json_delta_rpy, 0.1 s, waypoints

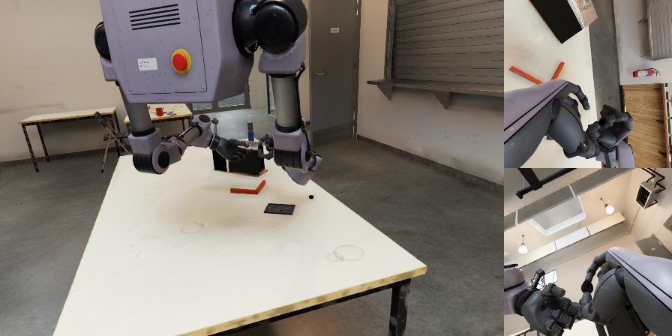R 504 45 239, 2 100 -3, 71 1 71, 8, tips 15 29 108, 22 58 109, 5 45 62, -12 43 56, -28 40 51. L 489 73 232, -1 -100 -4, -71 -2 71, 20, tips 15 -22 108, 23 -70 110, 5 -44 74, -11 -40 66, -27 -38 60. Base. Camera -664 -458 591, 86 40 -33, 39 -92 -7

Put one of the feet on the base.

{"right": {"position": {"x": 1.0, "y": 7.4, "z": 4.7}, "rotation": {"roll": 1.2, "pitch": 0.0, "yaw": 0.7}, "grip": 0.00, "thumb": {"thumb_x": 1.6, "thumb_y": 7.9, "thumb_z": -2.2}, "index": {"index_x": -0.9, "index_y": -7.2, "index_z": -3.2}, "middle": {"middle_x": 0.0, "middle_y": 0.0, "middle_z": -0.1}, "ring": {"ring_x": 0.2, "ring_y": 0.1, "ring_z": 0.0}, "little": {"little_x": 0.4, "little_y": -0.7, "little_z": -0.3}}, "left": {"position": {"x": -1.0, "y": -5.0, "z": -2.6}, "rotation": {"roll": -1.9, "pitch": -0.1, "yaw": 1.0}, "thumb": {"thumb_x": -0.4, "thumb_y": -0.1, "thumb_z": 0.3}, "index": {"index_x": -0.3, "index_y": -0.2, "index_z": 0.1}, "middle": {"middle_x": 0.0, "middle_y": 0.0, "middle_z": 0.1}, "ring": {"ring_x": -0.1, "ring_y": 0.0, "ring_z": 0.1}, "little": {"little_x": 0.0, "little_y": 0.0, "little_z": 0.1}}, "base": {"forward": 0.4, "left": 0.3, "turn_left": 0.0}}
